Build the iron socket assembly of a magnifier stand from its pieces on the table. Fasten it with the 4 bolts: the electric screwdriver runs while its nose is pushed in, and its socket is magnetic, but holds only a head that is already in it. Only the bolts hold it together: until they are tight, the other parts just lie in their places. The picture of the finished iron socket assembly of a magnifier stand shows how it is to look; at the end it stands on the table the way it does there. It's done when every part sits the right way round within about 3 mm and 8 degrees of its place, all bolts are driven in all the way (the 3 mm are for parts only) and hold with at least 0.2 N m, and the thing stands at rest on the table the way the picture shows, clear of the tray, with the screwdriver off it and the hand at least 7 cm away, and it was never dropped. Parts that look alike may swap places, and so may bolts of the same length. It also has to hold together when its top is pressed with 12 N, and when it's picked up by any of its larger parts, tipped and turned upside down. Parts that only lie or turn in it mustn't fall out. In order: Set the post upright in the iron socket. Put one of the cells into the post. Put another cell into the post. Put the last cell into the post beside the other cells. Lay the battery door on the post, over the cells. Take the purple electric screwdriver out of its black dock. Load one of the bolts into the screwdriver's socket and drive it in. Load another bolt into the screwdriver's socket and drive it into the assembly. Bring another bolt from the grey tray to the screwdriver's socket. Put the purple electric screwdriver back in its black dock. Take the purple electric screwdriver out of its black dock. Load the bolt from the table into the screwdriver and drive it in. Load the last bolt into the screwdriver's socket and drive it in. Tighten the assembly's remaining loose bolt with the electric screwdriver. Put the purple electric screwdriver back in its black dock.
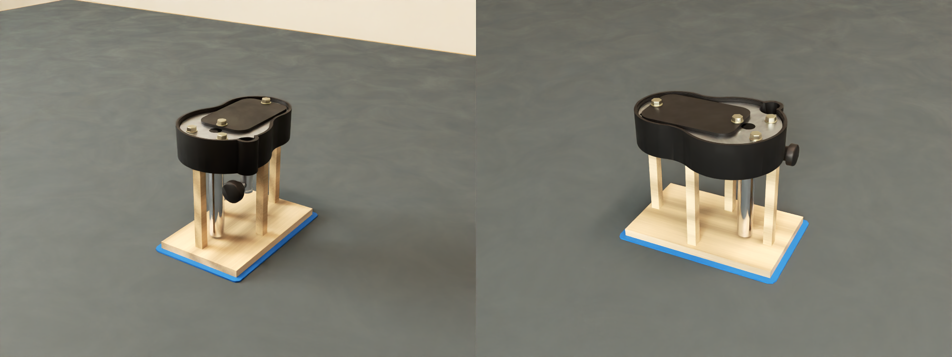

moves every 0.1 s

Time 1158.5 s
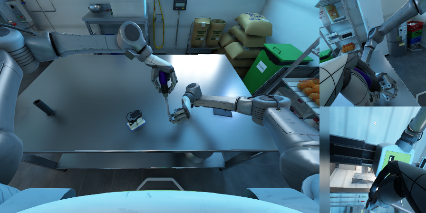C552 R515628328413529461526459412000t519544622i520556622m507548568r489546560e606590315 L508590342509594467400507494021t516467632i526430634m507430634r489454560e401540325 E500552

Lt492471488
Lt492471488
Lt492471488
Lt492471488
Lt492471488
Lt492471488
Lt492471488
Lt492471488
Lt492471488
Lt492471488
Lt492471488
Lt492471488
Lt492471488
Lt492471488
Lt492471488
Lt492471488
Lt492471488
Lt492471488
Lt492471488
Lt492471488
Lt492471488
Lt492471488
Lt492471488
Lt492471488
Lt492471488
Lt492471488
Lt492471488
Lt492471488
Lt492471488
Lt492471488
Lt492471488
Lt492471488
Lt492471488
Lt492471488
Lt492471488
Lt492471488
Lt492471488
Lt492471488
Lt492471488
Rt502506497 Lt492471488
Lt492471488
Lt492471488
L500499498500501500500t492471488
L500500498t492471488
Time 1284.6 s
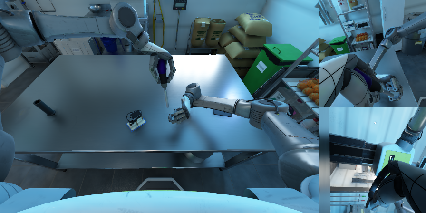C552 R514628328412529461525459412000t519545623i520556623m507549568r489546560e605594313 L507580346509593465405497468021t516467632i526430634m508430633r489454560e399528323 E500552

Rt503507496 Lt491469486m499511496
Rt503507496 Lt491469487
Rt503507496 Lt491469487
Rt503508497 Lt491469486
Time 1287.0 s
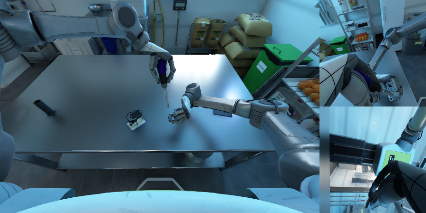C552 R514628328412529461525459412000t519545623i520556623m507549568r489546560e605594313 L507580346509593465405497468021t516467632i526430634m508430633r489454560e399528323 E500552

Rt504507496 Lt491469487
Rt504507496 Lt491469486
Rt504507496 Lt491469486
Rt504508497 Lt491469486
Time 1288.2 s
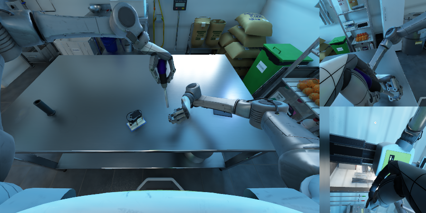C552 R514628328412529461525459412000t519545623i520556623m507549568r489546560e605594313 L507580346509593465405497468021t516467632i526430634m508430633r489454560e399528323 E500552

Rt504507496 Lt491469486
Rt504507496 Lt491469486
Rt504507496 Lt491469486
Rt504508497 Lt491469486
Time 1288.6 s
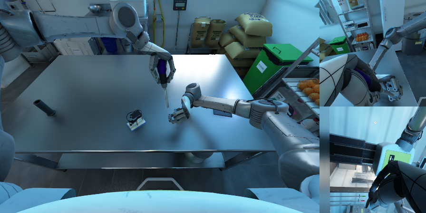C552 R514628328412529461525459412000t519545622i520556623m507549568r489546560e605594313 L507580346509593465405497468021t516467632i526430634m508430633r489454560e399528323 E500552

Rt504508497 Lt491469486
Rt504508497 Lt491469486
Rt504507496 Lt491469486
Rt504507496 Lt491469486
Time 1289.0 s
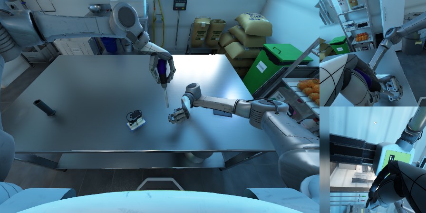C552 R514628328412529461525459412000t519545623i520556623m507549568r489546560e605594313 L507580346509593465405497468021t516467632i526430634m508430633r489454560e399528323 E500552

Rt504507496 Lt491469486
Rt504508497 Lt491469486
Rt504508497 Lt491469486
Rt504508497 Lt491469486
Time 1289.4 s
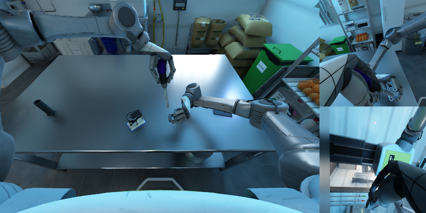C552 R514628328412529461525459412000t519545623i520556623m507549568r489546560e605594313 L507580346509593465405497468021t516467632i526430634m508430633r489454560e399528323 E500552

Rt504507496 Lt491469486
Rt504507496 Lt491469486
Rt504507496 Lt491469486
Rt504508497 Lt491469486
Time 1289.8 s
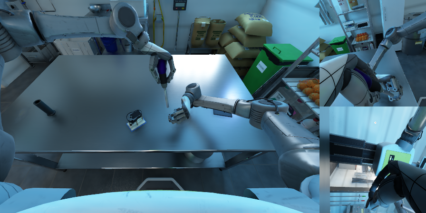C552 R514628328412529461525459412000t519545622i520556623m507549568r489546560e605594313 L507580346509593465405497468021t516467632i526430634m508430633r489454560e399528323 E500552

Rt504508497 Lt491469486
Rt504508497 Lt491469486
Rt504507496 Lt491469486
Rt504507496 Lt491469486
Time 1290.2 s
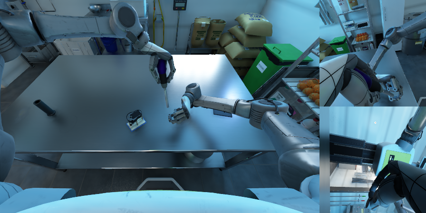C552 R514628328412529461525459412000t519545623i520556623m507549568r489546560e605594313 L507580346509593465405497468021t516467632i526430634m508430633r489454560e399528323 E500552

Rt504507496 Lt491469486
Rt504508497 Lt491469486
Rt504508497 Lt491469486i498514495
Rt504508497 Lt491469486
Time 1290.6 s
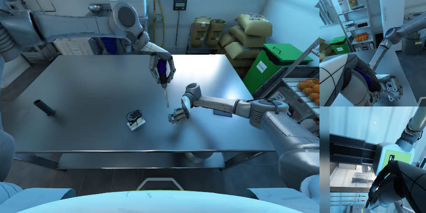C552 R514628328412529461525459412000t519545623i520556623m507549568r489546560e605594313 L507580346509593465405497468021t516467632i526430634m508430633r489454560e399528323 E500552

Rt504507496 Lt491469486
Rt504507496 Lt491469486
Rt504507496 Lt491469486
Rt504508497 Lt491469486
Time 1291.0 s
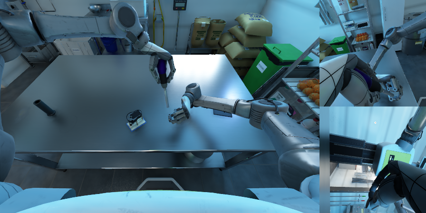C552 R514628328412529461525459412000t519545622i520556623m507549568r489546560e605594313 L507580346509593465405497468021t516467632i526430634m508430633r489454560e399528323 E500552

Rt504508497 Lt491469486
Rt504508497 Lt491469486
Rt504507496 Lt491469486
Rt504507496 Lt491469486
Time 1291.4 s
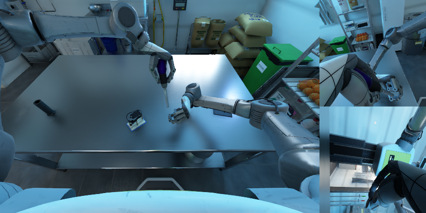C552 R514628328412529461525459412000t519545623i520556623m507549568r489546560e605594313 L507580346509593465405497468021t516467632i526430634m508430633r489454560e399528323 E500552

Rt504507496 Lt491469486
Rt504508497 Lt491469486
Rt504508497 Lt491469486
Rt504508497 Lt491469486
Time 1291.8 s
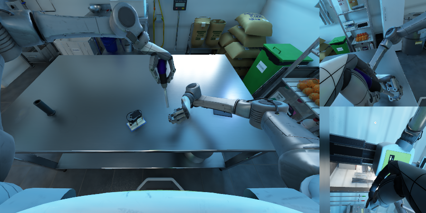C552 R514628328412529461525459412000t519545623i520556623m507549568r489546560e605594313 L507580346509593465405497468021t516467632i526430634m508430633r489454560e399528323 E500552

Rt504507496 Lt491469486
Rt504507496 Lt491469487
Rt504507496 Lt491469487
Rt504508497 Lt491469486
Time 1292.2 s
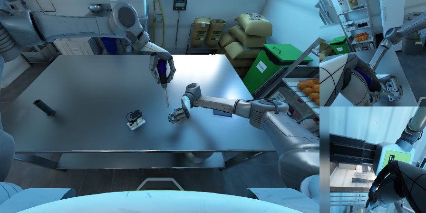C552 R514628328412529461525459412000t519545622i520556623m507549568r489546560e605594313 L507580346509593465405497468021t516467632i526430634m508430633r489454560e399528323 E500552

Rt504508497 Lt491469486
Rt504508497 Lt491469486
Rt504507496 Lt491469487
Rt504507496 Lt491469487
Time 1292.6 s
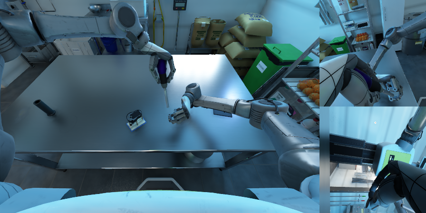C552 R514628328412529461525459412000t519545623i520556623m507549568r489546560e605594313 L507580346509593465405497468021t516467632i526430634m508430633r489454560e399528323 E500552

Rt504507496 Lt491469486
Rt504508497 Lt491469486
Rt504508497 Lt491469486
Rt504508497 Lt491469487
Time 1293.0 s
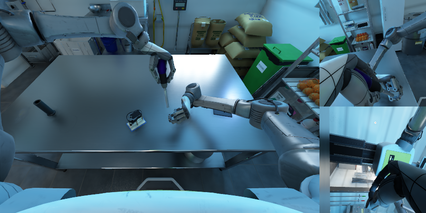C552 R514628328412529461525459412000t519545623i520556623m507549568r489546560e605594313 L507580346509593465405497468021t516467632i526430634m508430633r489454560e399528323 E500552

Rt504507496 Lt491469487
Rt504507496 Lt491469487
Rt504507496 Lt491469486
Rt504508497 Lt491469486
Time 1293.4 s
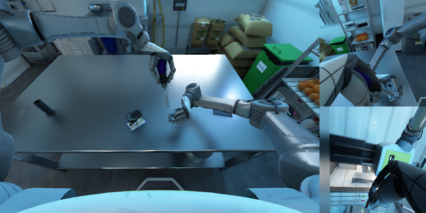C552 R514628328412529461525459412000t519545622i520556623m507549568r489546560e605594313 L507580346509593465405497468021t516467632i526430634m508430633r489454560e399528323 E500552

Rt504508497 Lt491469487
Rt504508497 Lt491469487
Rt504507496 Lt491469487
Rt504507496 Lt491469486
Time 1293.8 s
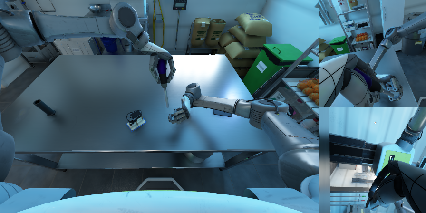C552 R514628328412529461525459412000t519545623i520556623m507549568r489546560e605594313 L507580346509593465405497468021t516467632i526430634m508430633r489454560e399528323 E500552

Rt504507496 L500502497500498501500t491469486
Rt504508497 L500507496499496502500t491469487
Rt504508497 L500513494499494503500t491469487e502494500
Rt504508497 L500518492499492503500t491469487
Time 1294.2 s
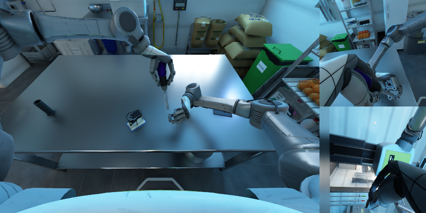C552 R514628328412529461525459412000t519545623i520556623m507549568r489546560e605594313 L507584345508593464407494463021t516467632i526430634m508430633r489454560e399527323 E500552

Rt504507496 L501516491499492503500t491469487e504487499
Rt504507496 L501512493499494502500t491469487e508480498
Rt504507496e497498503 L500506497500496501500t491469487
Rt504508497 Lt491469487
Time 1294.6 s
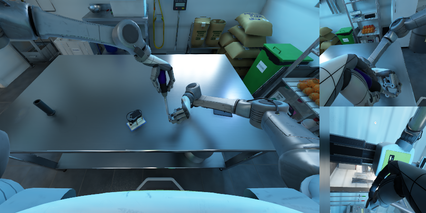C552 R514628328412529461525459412000t519545622i520556623m507549568r489546560e605593313 L507589343508593463411491456021t516467632i526430634m508430633r489454560e401520322 E500552

Rt504508497 Lt491469487
Rt504508497 Lt491469487
Rt504507496 Lt491469487
Rt504507496 Lt491469487
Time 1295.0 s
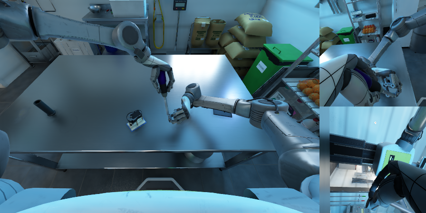C552 R514628328412529461525459412000t519545623i520556623m507549568r489546560e605593313 L507590343509593464411491455021t516467632i526430634m508430633r489454560e401520322 E500552

Rt504507496 Lt491469487
Rt504508497 Lt491469487
Rt504508497 Lt491469487
Rt504508497 Lt491469487
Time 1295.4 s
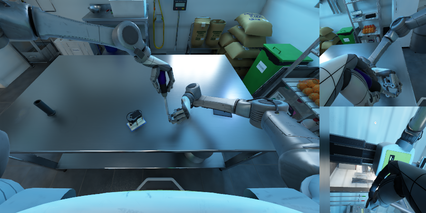C552 R514628328412529461525459412000t519545623i520556623m507549568r489546560e605593313 L507590343509593464411491455021t516467632i526430634m508430633r489454560e401520322 E500552

Rt504507496 Lt491469487
Rt504507496 Lt491469487
Rt504507496 Lt491469487
Rt504508497 Lt491469487
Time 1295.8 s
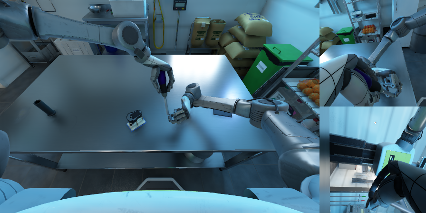C552 R514628328412529461525459412000t519545622i520556623m507549568r489546560e605593313 L507590343509593464411491455021t516467632i526430634m508430633r489454560e401520322 E500552

Rt504508497 Lt491469487
Rt504508497 Lt491469487
Rt504507496 Lt491469487
Rt504507496 Lt491469487
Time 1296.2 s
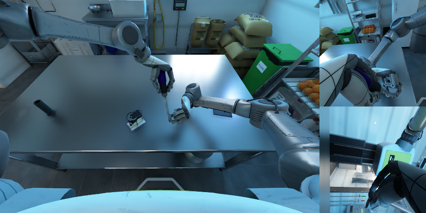C552 R514628328412529461525459412000t519545623i520556623m507549568r489546560e605593313 L507590343509593464411491455021t516467632i526430634m508430633r489454560e401520322 E500552

Rt504507496 Lt491469487
Rt504508497 Lt491469487
Rt504508497 Lt491469487
Rt504508497 Lt491469487
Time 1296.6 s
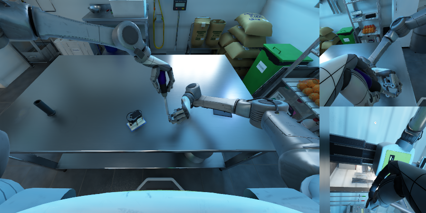C552 R514628328412529461525459412000t519545623i520556623m507549568r489546560e605593313 L507590343509593464411491455021t516467632i526430634m508430633r489454560e401520322 E500552

Rt504507496 Lt491469487
Rt504507496 Lt491469487
Rt504507496 Lt491469487
Rt504508497 Lt491469487
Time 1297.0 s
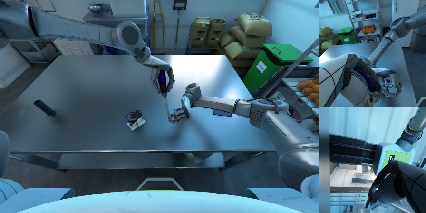C552 R514628328412529461525459412000t519545622i520556623m507549568r489546560e605593313 L507590343509593464411491455021t516467632i526430634m508430633r489454560e401520322 E500552

Rt504508497 Lt491469487
Rt504508497 Lt491469487
Rt504507496 Lt491469487
Rt504507496 Lt491469487
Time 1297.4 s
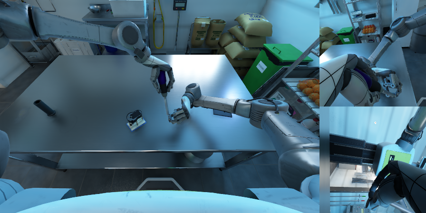C552 R514628328412529461525459412000t519545623i520556623m507549568r489546560e605593313 L507590343509593464411491455021t516467632i526430634m508430633r489454560e401520322 E500552

Rt504507496 Lt491469487
Rt504508497 Lt492469487
Rt504508497 Lt492469487
Rt504508497 Lt492469487
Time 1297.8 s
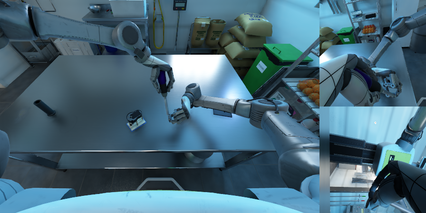C552 R514628328412529461525459412000t519545623i520556623m507549568r489546560e605593313 L507590343509593464411491455021t516467632i526430634m508430633r489454560e401520322 E500552

Rt504507496 Lt492469487
Rt504507496 Lt492469487
Rt504507496 Lt492469487
Rt504508496 Lt492469487i497515495
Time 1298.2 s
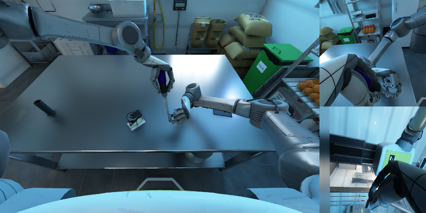C552 R514628328412529461525459412000t519545622i520556623m507549568r489546560e605593313 L507590343509593464411491455021t516467632i526430634m508430633r489454560e401520322 E500552

Rt504508497 Lt492469487
Rt504508497 Lt492469487
Rt504508497 Lt492469487
Rt504507496 Lt492469487
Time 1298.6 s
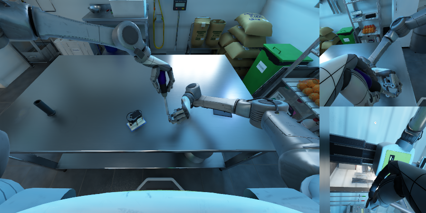C552 R514628328412529461525459412000t519545623i520556623m507549568r489546560e605593313 L507590343509593464411491455021t516467632i526430634m508430633r489454560e401520322 E500552

Rt504507496 Lt492469487
Rt504507496 Lt492469487
Rt504508497 Lt492469487
Rt504508497 Lt492469487
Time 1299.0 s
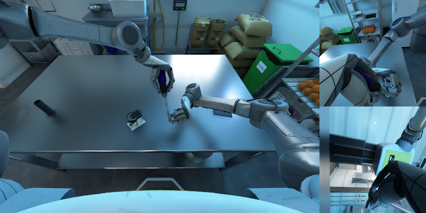C552 R514628328412529461525459412000t519545622i520556623m507549568r489546560e605593313 L507590343509593464411491455021t516467632i526430634m508430633r489454560e401520322 E500552

Rt504508497 Lt492469487
Rt504507496 Lt492469487
Rt504507496 Lt492469487
Rt504507496 Lt492469487
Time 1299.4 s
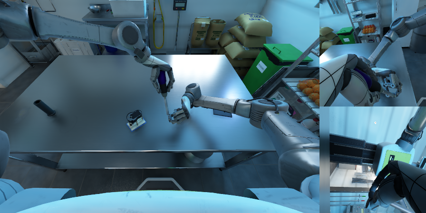C552 R514628328412529461525459412000t519545622i520556623m507549568r489546560e605593313 L507590343509593464411491455021t516467632i526430634m508430633r489454560e401520322 E500552

Rt504507497 Lt492469487
Rt504508497 Lt492469487
Rt504508497 Lt492469487
Rt504508496 Lt492469487
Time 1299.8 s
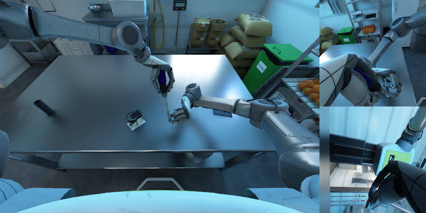C552 R514628328412529461525459412000t519545623i520556623m507549568r489546560e605593313 L507590343509593464411491455021t516467632i526430634m508430633r489454560e401520322 E500552

Rt504507496 Lt492469487
Rt504507496 Lt492469487
Rt504507497 Lt492469487
Rt504508497 Lt492469487
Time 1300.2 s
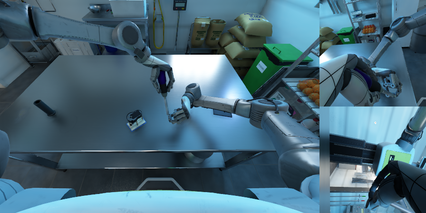C552 R514628328412529461525459412000t519545622i520556623m507549568r489546560e605593313 L507590343509593464411491455021t516467632i526430634m508430633r489454560e401520322 E500552

Rt504508497 Lt492469487
Rt504507496 Lt492469487
Rt504507496 Lt492469487
Rt504507496 Lt492469487
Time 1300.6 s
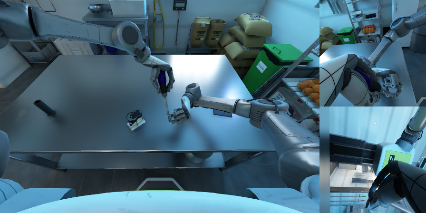C552 R514628328412529461525459412000t519545622i520556623m507549568r489546560e605593313 L507590343509593464411491455021t516467632i526430634m508430633r489454560e401520322 E500552

Rt504508497 Lt492469487
Rt504508497 Lt492469487
Rt504508497 Lt492469487
Rt504507496 Lt492469487
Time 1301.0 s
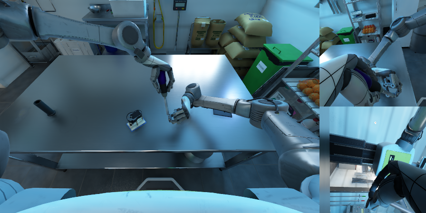C552 R514628328412529461525459412000t519545623i520556623m507549568r489546560e605593313 L507590343509593464411491455021t516467632i526430634m508430633r489454560e401520322 E500552

Rt504507496 Lt492469487
Rt504507496 Lt492469487
Rt504508497 Lt492469487
Rt504508497 Lt492469487
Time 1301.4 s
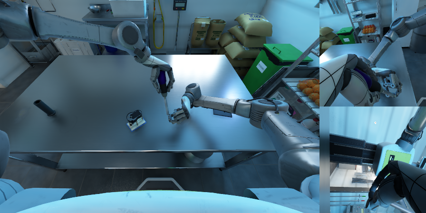C552 R514628328412529461525459412000t519545622i520556623m507549568r489546560e605593313 L507590343509593464411491455021t516467632i526430634m508430633r489454560e401520322 E500552

Rt504508497 Lt492469487
Rt504507496 Lt492469487
Rt504507496 Lt492469487
Rt504507496 Lt492469487
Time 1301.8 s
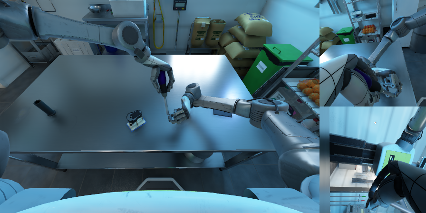C552 R514628328412529461525459412000t519545622i520556623m507549568r489546560e605593313 L507590343509593464411491455021t516467632i526430634m508430633r489454560e401520322 E500552

Rt504508497 Lt492469487
Rt504508497 Lt492469487
Rt504508497 Lt492469487
Rt504507496 Lt492469487
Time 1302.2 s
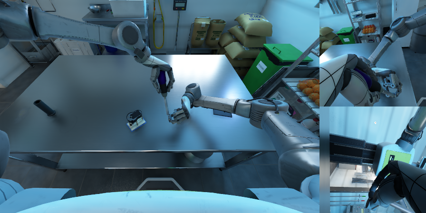C552 R514628328412529461525459412000t519545623i520556623m507549568r489546560e605593313 L507590343509593464411491455021t516467632i526430634m508430633r489454560e401520322 E500552

Rt504507496 Lt492469487
Rt504507496 Lt492469487
Rt504508497 Lt492469487
Rt504508497 Lt492469487
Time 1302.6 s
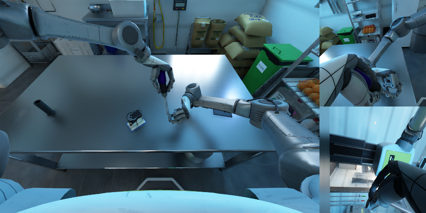C552 R514628328412529461525459412000t519545622i520556623m507549568r489546560e605593313 L507590343509593464411491455021t516467632i526430634m508430633r489454560e401520322 E500552

Rt504508497 Lt492469487
Rt504507496 Lt492469487
Rt504507496 Lt492469487
Rt504507496 Lt492469487
